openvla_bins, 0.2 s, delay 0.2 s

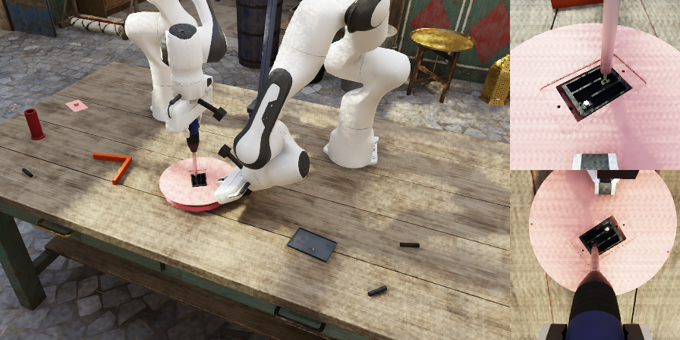R -180 -118 1238, -1 81 58, -39 53 -75, 37. L -98 36 1287, -80 18 57, 40 -53 74, 0. Camera 1603, 2 -81 -59

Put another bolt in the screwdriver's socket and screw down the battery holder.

128 130 129 128 128 128 89 128 128 128 128 128 128 0
